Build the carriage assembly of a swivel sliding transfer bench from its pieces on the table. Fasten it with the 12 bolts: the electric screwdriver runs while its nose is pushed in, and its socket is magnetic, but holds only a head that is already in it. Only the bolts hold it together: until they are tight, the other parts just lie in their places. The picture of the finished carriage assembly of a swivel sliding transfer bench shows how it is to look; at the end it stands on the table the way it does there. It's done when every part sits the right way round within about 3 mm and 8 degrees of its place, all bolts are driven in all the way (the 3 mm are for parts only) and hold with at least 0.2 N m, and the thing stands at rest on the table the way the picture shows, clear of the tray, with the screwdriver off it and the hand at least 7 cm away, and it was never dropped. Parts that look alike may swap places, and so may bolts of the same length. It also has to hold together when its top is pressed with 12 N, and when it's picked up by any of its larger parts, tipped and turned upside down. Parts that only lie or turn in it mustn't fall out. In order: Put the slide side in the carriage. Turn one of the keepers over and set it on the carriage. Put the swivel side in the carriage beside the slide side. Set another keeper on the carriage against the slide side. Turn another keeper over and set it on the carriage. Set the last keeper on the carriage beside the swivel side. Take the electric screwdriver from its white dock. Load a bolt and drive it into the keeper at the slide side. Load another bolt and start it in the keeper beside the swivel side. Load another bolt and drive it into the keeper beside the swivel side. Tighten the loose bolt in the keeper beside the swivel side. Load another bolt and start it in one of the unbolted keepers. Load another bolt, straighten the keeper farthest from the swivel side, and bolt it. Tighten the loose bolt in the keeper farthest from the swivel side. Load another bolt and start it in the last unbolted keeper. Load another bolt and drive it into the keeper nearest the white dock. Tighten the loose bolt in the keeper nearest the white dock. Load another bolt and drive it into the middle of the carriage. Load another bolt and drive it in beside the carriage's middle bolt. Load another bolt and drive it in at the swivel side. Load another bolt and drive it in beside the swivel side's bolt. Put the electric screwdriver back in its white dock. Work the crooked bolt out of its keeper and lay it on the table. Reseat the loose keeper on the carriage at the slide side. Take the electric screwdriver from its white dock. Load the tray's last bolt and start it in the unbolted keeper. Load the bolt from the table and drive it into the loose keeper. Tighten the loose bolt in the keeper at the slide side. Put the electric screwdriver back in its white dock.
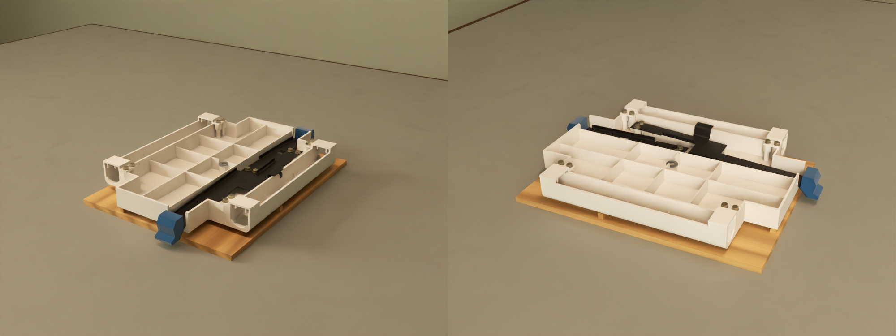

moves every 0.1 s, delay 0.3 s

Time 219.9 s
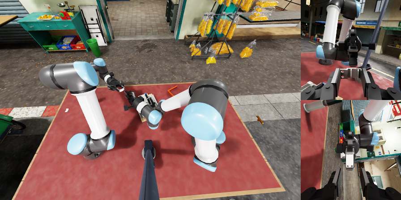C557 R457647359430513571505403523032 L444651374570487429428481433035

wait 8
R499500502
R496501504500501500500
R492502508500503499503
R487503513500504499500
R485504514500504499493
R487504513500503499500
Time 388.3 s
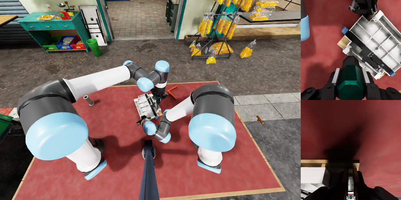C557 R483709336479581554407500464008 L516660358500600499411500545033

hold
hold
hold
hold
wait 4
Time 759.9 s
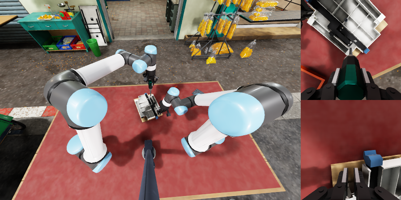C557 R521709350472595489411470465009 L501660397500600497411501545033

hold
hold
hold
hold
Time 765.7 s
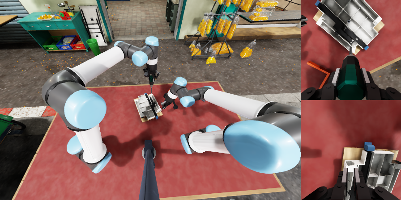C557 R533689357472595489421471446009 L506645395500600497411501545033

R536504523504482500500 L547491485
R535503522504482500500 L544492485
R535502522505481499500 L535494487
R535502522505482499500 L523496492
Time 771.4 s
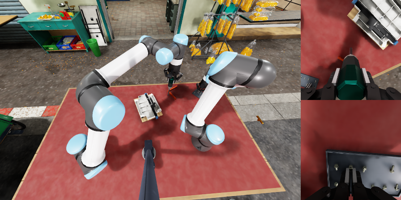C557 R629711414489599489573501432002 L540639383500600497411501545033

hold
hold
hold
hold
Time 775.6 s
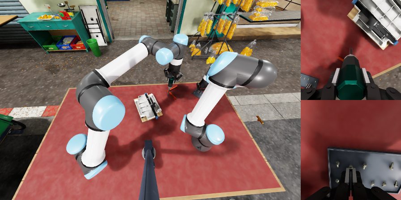C557 R629706414489599489573500431002 L540639383500600497411501545033

R483493496491516498500
R483498495491517498500
R484499495491516498500
R484499496492516498500
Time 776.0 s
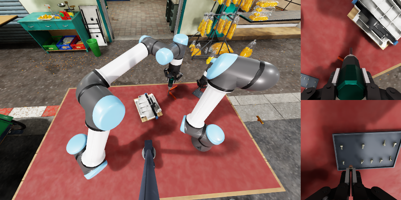C557 R623697412488598482559492420002 L540639383500600497411501545033

R483499497492516498500
R483499496491515498500
R483499496491516498500
R483499497491516497500
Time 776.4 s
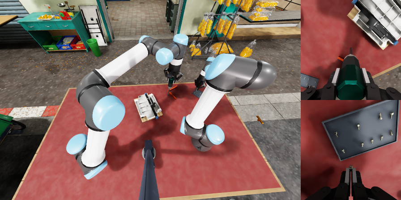C557 R615696410485595471534478409002 L540639383500600497411501545033

R483498496491516497500
R483498495491515497500
R482498495491515496500
R483499495491515495500
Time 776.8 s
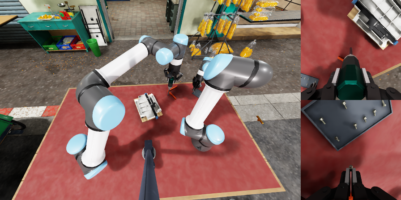C557 R608696409482591463513465407002 L540639383500600497411501545033

R483498495491515495500
R482498496490515495500
R482499496490514495500
R482500496490514495500
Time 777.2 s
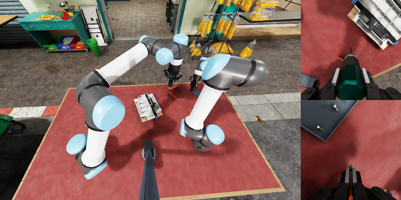C557 R600695407479587456489453412002 L540639383500600497411501545033

R483499496490514494500
R484498495490514494500
R483498495489514494500
R483498496489513493500
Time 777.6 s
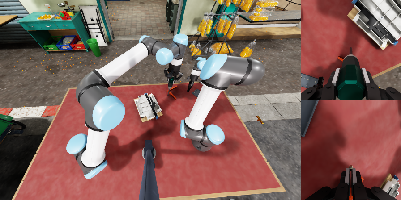C557 R592695405475582448467442425002 L540639383500600497411501545033

R483499497489513493500
R483499497490513493500
R483499496489512492500
R482498496489512492500
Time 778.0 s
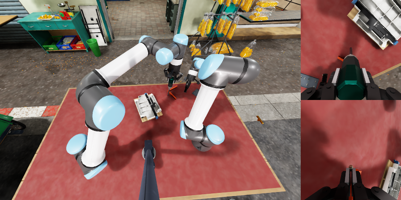C557 R585694403472575441447436444002 L540639383500600497411501545033

R482498497489512492500
R483498497489511492500
R483498496488511491500
R483498496488511491500
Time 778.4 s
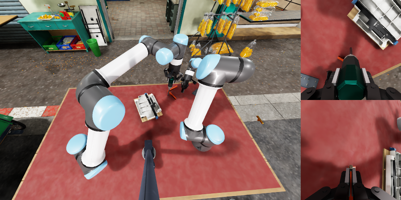C557 R576693401469568434428437469002 L540639383500600497411501545033

R483499496488511491500
R482499497488511490500
R482499496488510490500
R483498496489509490500
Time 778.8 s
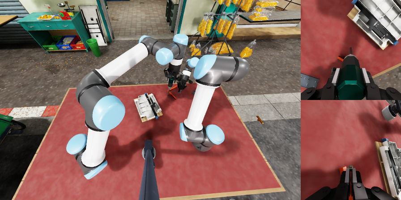C557 R568692400466560427417445493002 L540639383500600497411501545033

R484498496488509490500
R483497496488509490500
R483497496488509490500
R483498497487509489500
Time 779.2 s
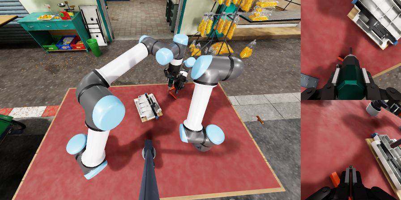C557 R562692398465553423410457512002 L540639383500600497411501545033

R482498496487509489500
R482498494488508490500
R481498492488508490500
R481498488489508491500
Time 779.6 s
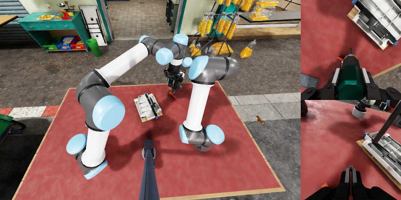C557 R554691397462544419408477531002 L540639383500600497411501545033

R481499481492506493500
R484500477496503496500
R488500480
R493499487500501500500
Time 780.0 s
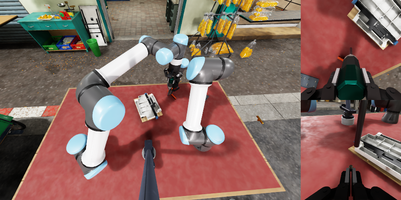C557 R546690392458535416410497543002 L540639383500600497411501545033

R497499494
R499500499
hold
hold
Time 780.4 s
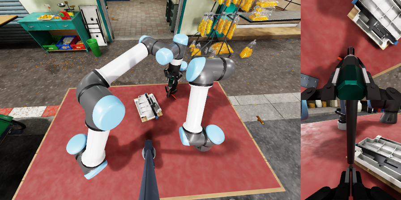C557 R541690384457534416411500545002 L540639383500600497411501545033

hold
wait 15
L499502498
L497504496
R500499500
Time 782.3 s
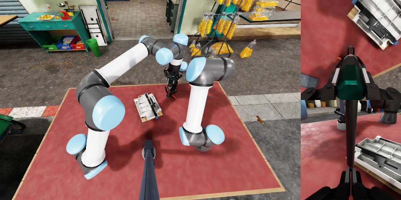C557 R541690385457534416411500545002 L540639383500600497411501545033

hold
hold
hold
L500500500
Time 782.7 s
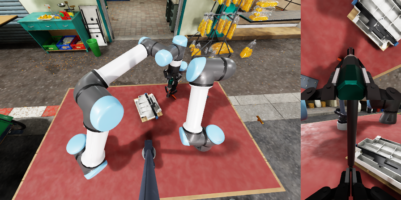C557 R541690385457534416411500545002 L539640382500600497411501545033

hold
L500500500
hold
hold
L500500500
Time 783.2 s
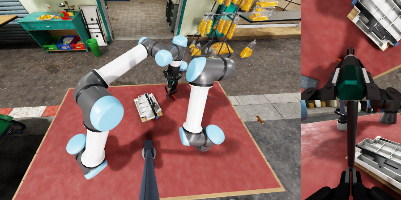C557 R541690385457534416411500545002 L539640382500600497411501545033

hold
hold
hold
L500500500
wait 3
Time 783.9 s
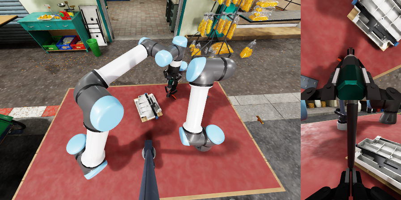C557 R541690385457534416411500545002 L539641382500600497411501545033

L500500500500499500500
L500500500500492500500
L500500500500485500500
L500499500500483500500
L500500500500482500500
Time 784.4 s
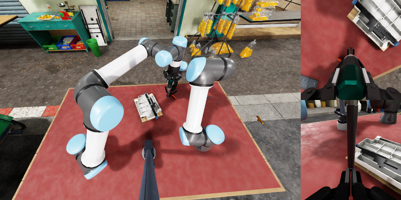C557 R541690385457534416411500545002 L539641382500600497410501543033

L500500500500482500500
L499500500500482500500
L499500500500482500500
L500501500500484500500
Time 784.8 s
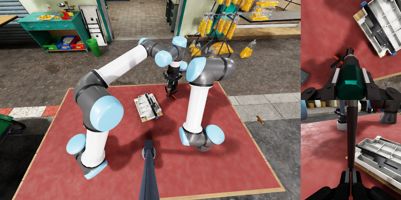C557 R541690385457534416411500545002 L539641382500600497401501517033

L500501500500497500500
L500500500500511500500
L500500500500517500500
L501501500500518500500
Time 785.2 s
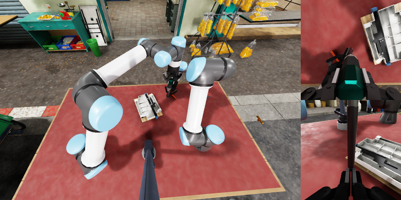C557 R541690385457534416411500545002 L539642382501600496400501496033

L501501500500519500500
L500500500500519500500
L500500500500518500500
L500500500500518500500
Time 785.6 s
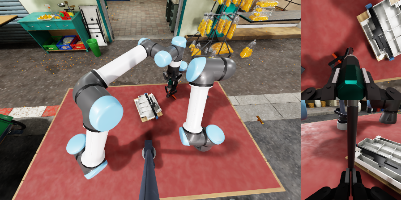C557 R541690385457535416411500545002 L539642382500600496402501519033

L500500500500518500500
L500498500500518500500
L500499500500518500500
L500499499500518500500
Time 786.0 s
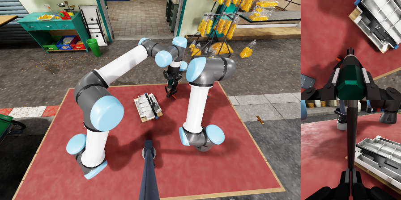C557 R541690385457534416411500546002 L539642382500600497411501546033

L500499499500518500500
L500500500500518500500
L500500500500518500500
L500499500500517500500
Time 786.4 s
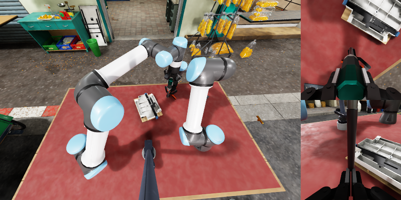C557 R541690384457534416411500545001 L539642382499600498430501571033

L500499500500511500500
hold
hold
hold
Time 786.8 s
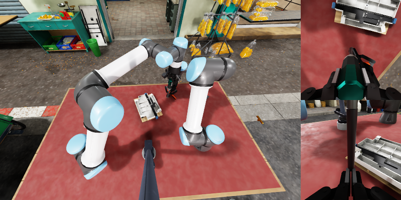C557 R541690385457534416411500545001 L539642382498600498447501585033

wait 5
L500498500
R500500500500500500514
R500501500500500500506
hold
hold
